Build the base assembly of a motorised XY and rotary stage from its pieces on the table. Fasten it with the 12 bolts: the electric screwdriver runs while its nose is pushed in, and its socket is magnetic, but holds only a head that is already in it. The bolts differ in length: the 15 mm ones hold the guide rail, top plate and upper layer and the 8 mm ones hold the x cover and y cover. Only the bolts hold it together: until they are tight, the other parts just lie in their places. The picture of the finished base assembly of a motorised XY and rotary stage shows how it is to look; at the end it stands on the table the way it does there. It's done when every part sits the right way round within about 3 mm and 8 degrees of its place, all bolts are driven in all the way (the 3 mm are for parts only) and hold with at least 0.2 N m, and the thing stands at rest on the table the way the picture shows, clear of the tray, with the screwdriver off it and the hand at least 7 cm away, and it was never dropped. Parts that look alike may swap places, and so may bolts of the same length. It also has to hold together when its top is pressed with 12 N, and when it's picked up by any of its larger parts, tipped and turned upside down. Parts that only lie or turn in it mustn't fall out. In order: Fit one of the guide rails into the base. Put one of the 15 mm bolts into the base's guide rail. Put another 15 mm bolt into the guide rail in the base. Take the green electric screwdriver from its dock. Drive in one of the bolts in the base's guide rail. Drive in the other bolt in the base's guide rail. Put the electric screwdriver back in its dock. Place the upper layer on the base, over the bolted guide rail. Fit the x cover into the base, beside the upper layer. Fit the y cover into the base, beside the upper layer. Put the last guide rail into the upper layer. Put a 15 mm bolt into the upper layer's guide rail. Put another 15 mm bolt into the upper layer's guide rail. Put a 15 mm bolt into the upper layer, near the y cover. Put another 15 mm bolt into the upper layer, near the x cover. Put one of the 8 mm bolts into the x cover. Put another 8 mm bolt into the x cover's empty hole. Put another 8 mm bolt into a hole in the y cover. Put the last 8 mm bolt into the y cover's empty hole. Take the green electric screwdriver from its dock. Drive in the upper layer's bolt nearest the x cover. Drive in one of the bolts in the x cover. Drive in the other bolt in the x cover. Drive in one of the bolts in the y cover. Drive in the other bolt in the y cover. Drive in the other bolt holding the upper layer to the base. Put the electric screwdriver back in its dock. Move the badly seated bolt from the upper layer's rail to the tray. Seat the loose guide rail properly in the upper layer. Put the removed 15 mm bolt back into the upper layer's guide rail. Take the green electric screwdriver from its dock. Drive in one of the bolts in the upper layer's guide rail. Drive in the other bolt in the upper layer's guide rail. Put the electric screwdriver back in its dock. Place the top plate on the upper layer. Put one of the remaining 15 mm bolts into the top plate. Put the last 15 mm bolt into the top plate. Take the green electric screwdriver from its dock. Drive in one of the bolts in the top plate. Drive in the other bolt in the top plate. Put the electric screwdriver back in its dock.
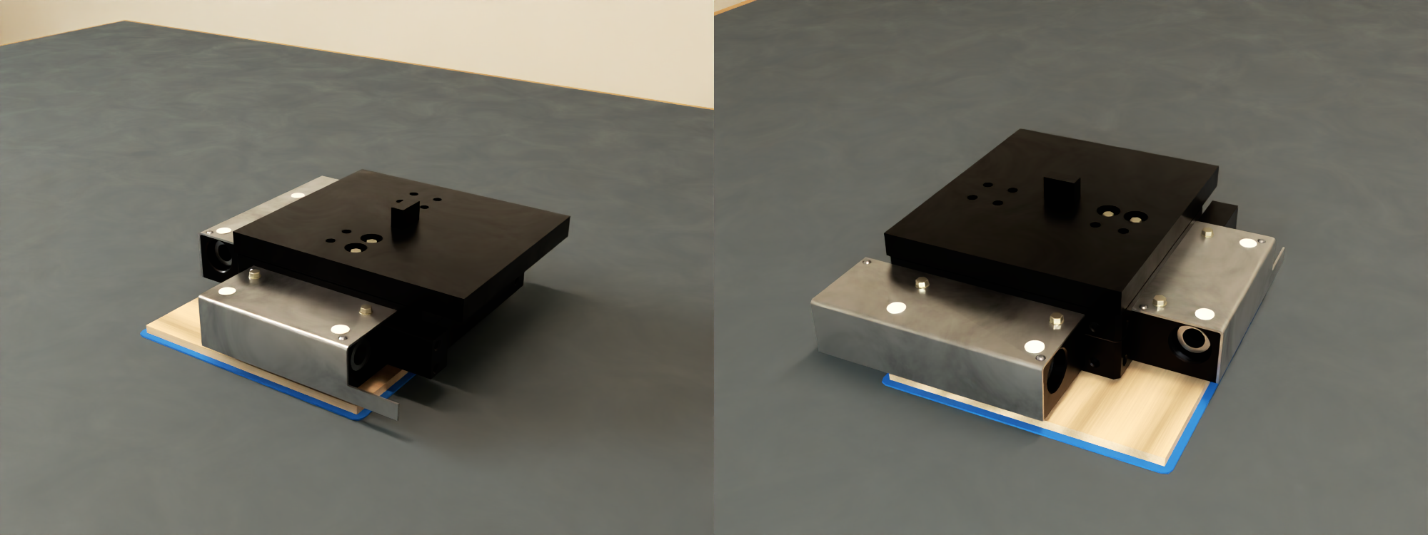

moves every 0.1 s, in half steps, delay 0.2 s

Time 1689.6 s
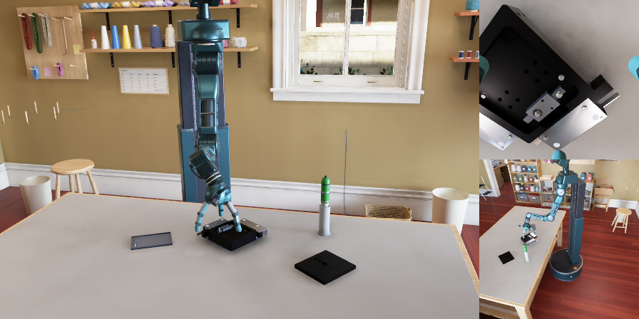C518 R477679620500600500416500555148t500416652i573542653m427542652e465626696

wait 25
Rt500501500i499500500m501499500
R511494497500498500500t500507500i495497500m506497500
R528488492500496500500t500512500i490494500m510494500
R551476486500494500500t500511500i490494500m510494500
R569468483500494500500t500509500i490494500m510494500
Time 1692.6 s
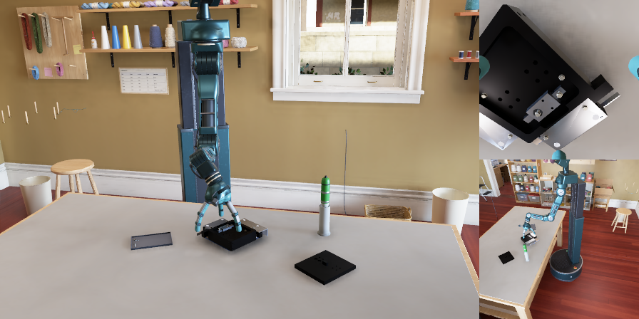C518 R478678620500600500416500554147t500418653i571541653m429541653e465626696

R584460484500492500500t500506500i490494500m510494500
R591456486500492500500t500504500i490494500m510494500
R594454489500490500500t500505500i490494500m510494500
R595454494500490500500t500507500i490494500m510494500
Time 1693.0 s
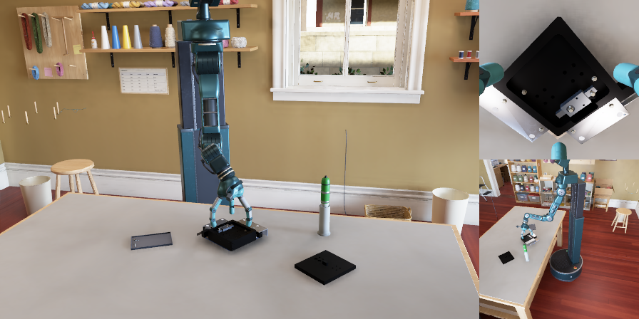C518 R491672617500600500414500551117t500432653i558533653m443533653e470624691

R596456496501490498500t500508500i490494500m510494500
R597456501501492498500t500509500i492495500m504498500
R597454505500492500500t500509500i496498500m504498500
R597454507500492500500t500509500i497498500m503498500
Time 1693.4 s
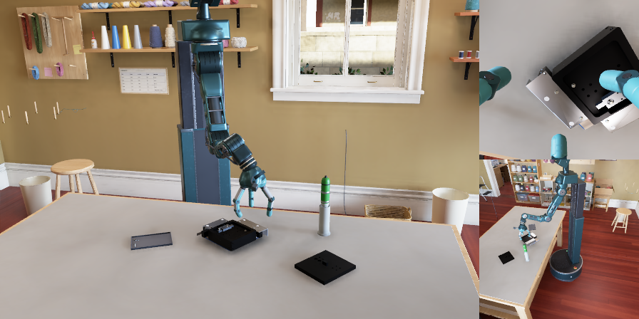C518 R510663616499600500411499545093t500439653i546526653m455526653e478620685

R596452509500490500500t500508500
R594452510500490500500t500502499i493496499m507496499
R595452511499490497500t500511498i483490496m517490496
R595454513501492498500t500519496i475486492m525485492
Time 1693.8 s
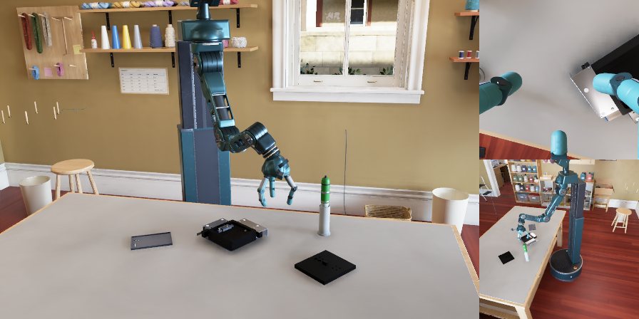C518 R530654617499600501408499539079t500450653i541523653m459524653e488615681

R594454517500492500500t500501501i506503501m495503501
R592454520500490500500
R590454528499490497500t500490502
R588454534499490497500
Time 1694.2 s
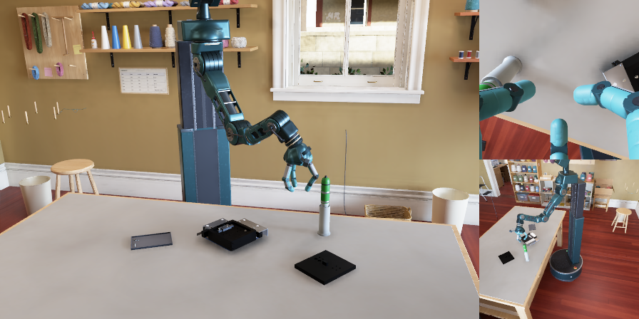C518 R550644620499600501406499533043t500464650i523513649m477514648e499608677

R582472540500492500500
R575494540500492500500
R552532532
R524564516
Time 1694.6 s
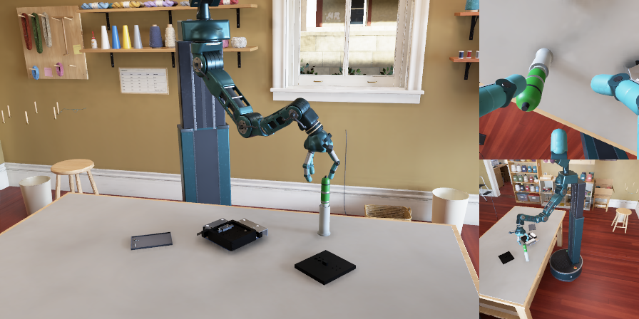C518 R568636626500600500404499527074t500454653i539523653m461523652e510601677

R504586506
R498588499
R499574497
R498556499
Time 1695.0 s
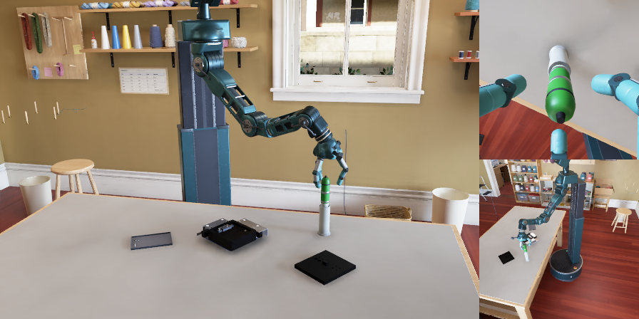C518 R575647631499600501403499525075t500454653i540523653m460523652e513602681

R500534500
hold
hold
hold
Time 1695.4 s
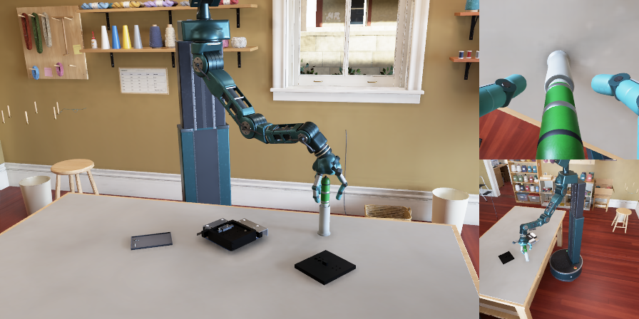C518 R575659631499600501403499525075t500454653i540523653m460523652e511603682

hold
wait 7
R500502500t500503500i497498500m503498500
R498508499t500504499i495497499m505497499
R497514501t500512498i486492497m514492497
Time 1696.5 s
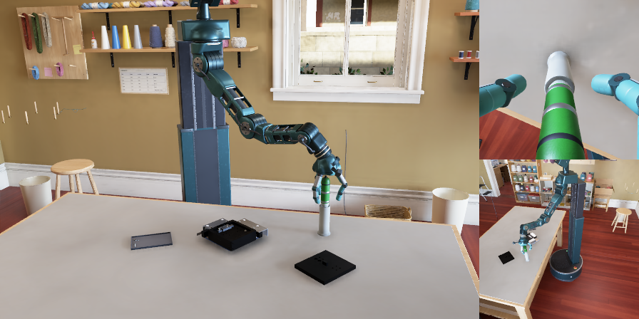C518 R575659631500600500403500525075t500454653i540523653m460523652e511604682

R497518501t500520495i475486492m524486492
R500516500t500528491i468481485m532481485
R500510500t500524491i473484486m527484486
Rt500488505i514508507m486508507
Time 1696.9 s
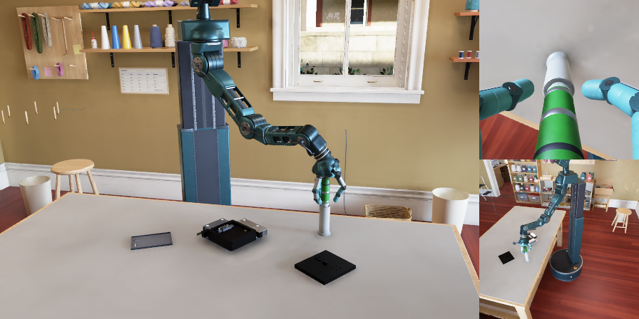C518 R575661631500600500403500525045t500467650i526515650m474515649e511604682

Rt500484506i517510508m483510508
Rt500488506i515509507m486508507
Rt500499502i504502502m497502502
Rt500504499i497498499m503498499
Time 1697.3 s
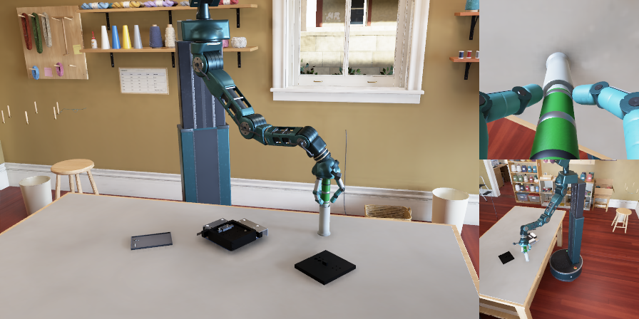C518 R574662631500600500403500525044t500468651i526515652m474515651e511604682

Rt500504499i495497499m504498499
Rt500505499i495497499m504497499
Rt500510500i492495500m508495500
Rt500512500i489494500m511494500
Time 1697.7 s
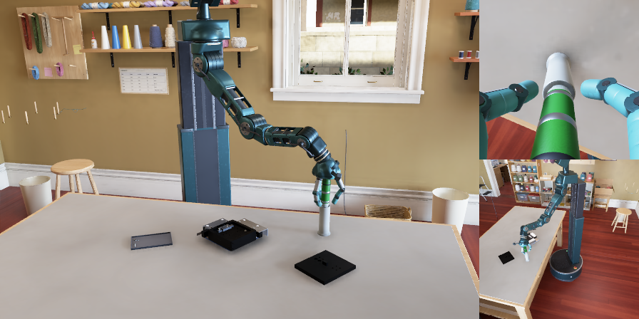C518 R575662631500600500403500525049t500468653i529517653m471517653e511604682

Rt500512500i489494500m511494500
Rt500503499i495497498m504497498
Rt500511494i486492492m513493492
Rt500520488i475486482m524486483
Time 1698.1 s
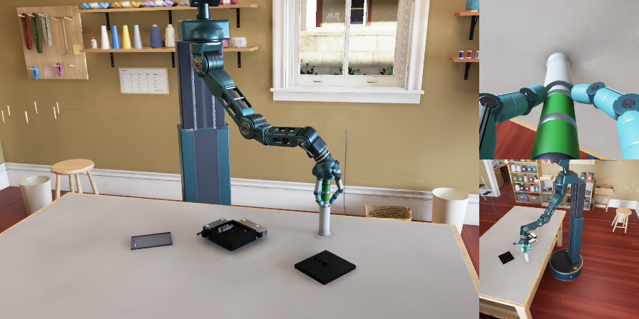C518 R575662631500600500403500525028t500478653i519511653m480511653e511604682

Rt500525485i471483478m529483479
Ri472483479m528484480
Ri472484480
Rt500524487
